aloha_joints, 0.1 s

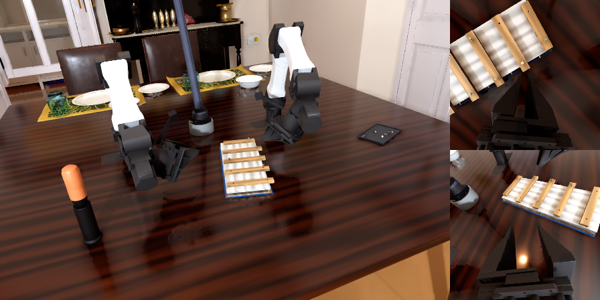R joints 2 28 106 75 35 58, 326 -128 98, -31 81 -50, 94 34 -2, 45. L joints 15 27 94 77 66 42, 309 131 69, -38 -32 -87, -53 85 -9, 14. Camera 1188 -324 542, -84 29 -46, 36 93 -7
[0.267, 0.475, 1.635, 1.343, 1.145, 0.733, 0.19, 0.039, 0.490, 1.852, 1.305, 0.607, 1.004, 0.60]

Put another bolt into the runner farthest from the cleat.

[0.192, 0.493, 1.587, 1.347, 1.207, 0.542, 0.19, 0.039, 0.490, 1.852, 1.305, 0.607, 1.004, 0.60]
